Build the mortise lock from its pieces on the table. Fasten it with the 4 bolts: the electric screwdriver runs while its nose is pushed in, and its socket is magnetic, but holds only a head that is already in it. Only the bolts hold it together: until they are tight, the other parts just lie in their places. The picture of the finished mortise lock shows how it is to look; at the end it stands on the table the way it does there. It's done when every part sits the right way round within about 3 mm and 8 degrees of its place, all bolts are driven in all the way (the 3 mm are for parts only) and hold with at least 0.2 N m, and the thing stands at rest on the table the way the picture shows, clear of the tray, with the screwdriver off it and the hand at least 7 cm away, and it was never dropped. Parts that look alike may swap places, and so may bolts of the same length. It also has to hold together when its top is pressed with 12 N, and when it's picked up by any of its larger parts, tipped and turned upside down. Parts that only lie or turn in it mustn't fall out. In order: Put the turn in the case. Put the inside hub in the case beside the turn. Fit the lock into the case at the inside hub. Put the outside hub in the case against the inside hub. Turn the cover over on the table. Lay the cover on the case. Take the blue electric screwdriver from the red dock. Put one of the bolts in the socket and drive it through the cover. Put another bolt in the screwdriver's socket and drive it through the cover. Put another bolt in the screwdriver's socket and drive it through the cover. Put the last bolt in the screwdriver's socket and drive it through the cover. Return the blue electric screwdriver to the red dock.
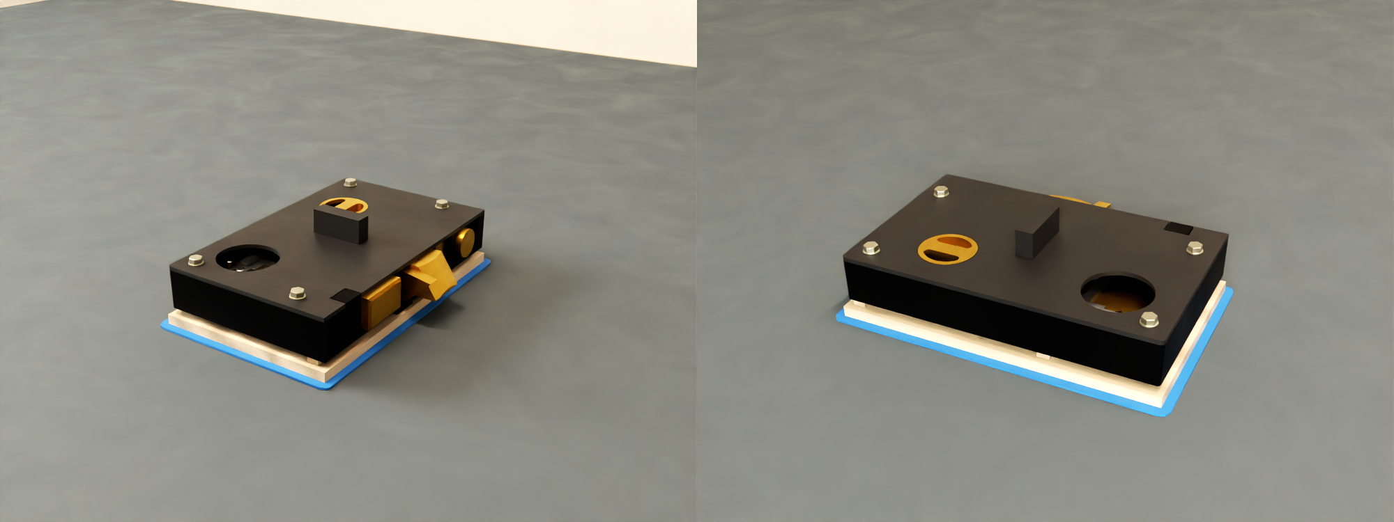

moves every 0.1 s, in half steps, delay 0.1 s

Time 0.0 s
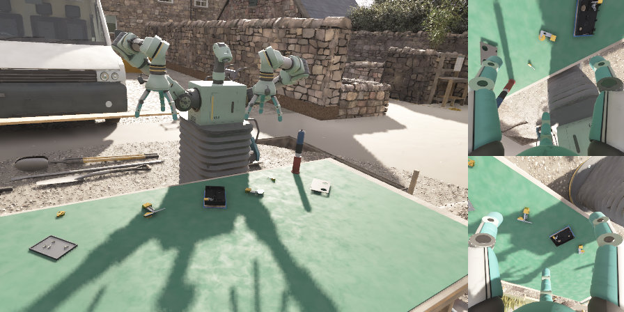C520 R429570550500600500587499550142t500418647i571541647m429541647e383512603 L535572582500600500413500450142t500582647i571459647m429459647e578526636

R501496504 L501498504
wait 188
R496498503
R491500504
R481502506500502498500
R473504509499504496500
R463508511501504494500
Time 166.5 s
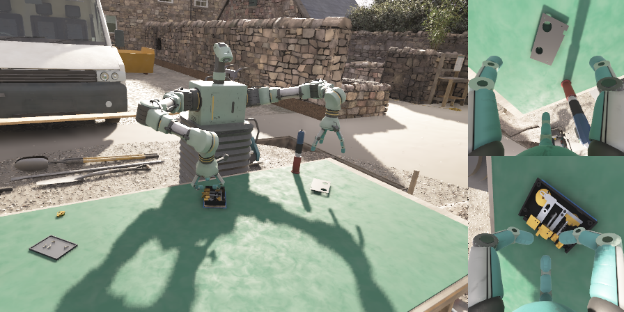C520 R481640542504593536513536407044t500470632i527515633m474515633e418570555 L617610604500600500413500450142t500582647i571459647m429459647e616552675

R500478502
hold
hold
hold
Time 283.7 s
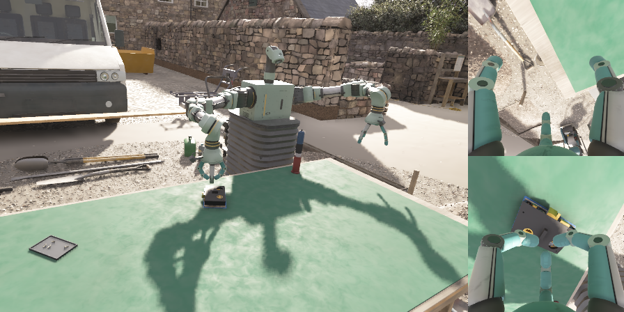C520 R482637545503600503493497600026t500479632i518510633m482510633e454576609 L687610647500600500414500450142t500582647i571459647m429459647e684552716

B500458500
B501453500
B501447500
B500443500
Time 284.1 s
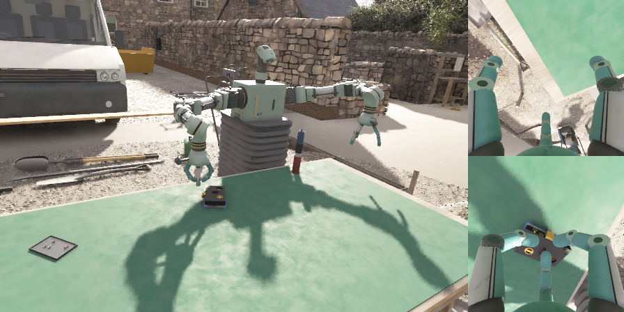C520 R467637536503600503493497600026t500479632i518510633m482510633e439576600 L672610638500600500414500450142t500582647i571459647m429459647e669552707

B500438500
B500435500
B501431500
B500428500
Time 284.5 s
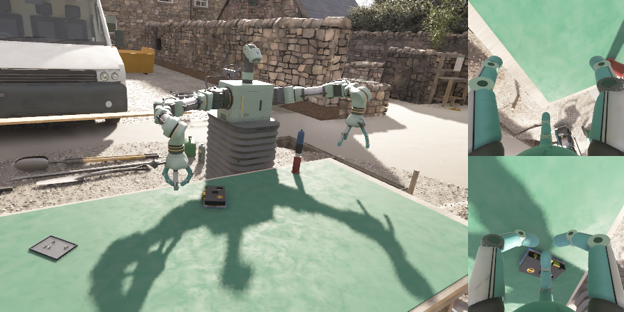C520 R446637524503600503493497600026t500479632i518510633m482510633e417576587 L651610626500600500414500450142t500582647i571459647m429459647e647552695

B501426500
B500425500
B501424500
B500423500
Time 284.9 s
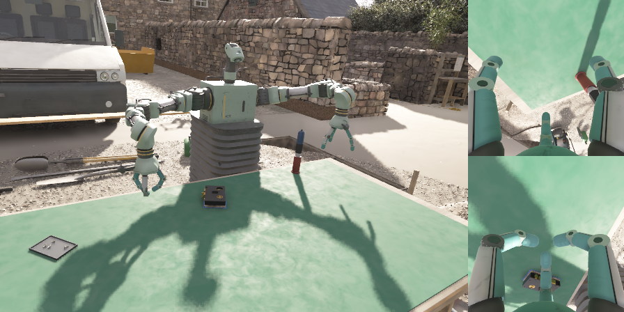C520 R421638509503600503493497600026t500479632i518510633m482510633e391576572 L625610611500600500414500450142t500582647i571459647m429459647e621552679

B501423500
B500423500
B500424501
B500427501
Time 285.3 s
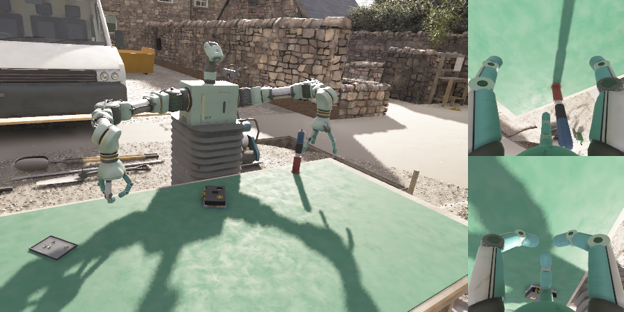C520 R394638493503600503493497600026t500479632i518510633m482510633e365576557 L599610595500600500414500450142t500582647i571459647m429459647e595552664

B501430500
B501433500
B500435500
B500440500
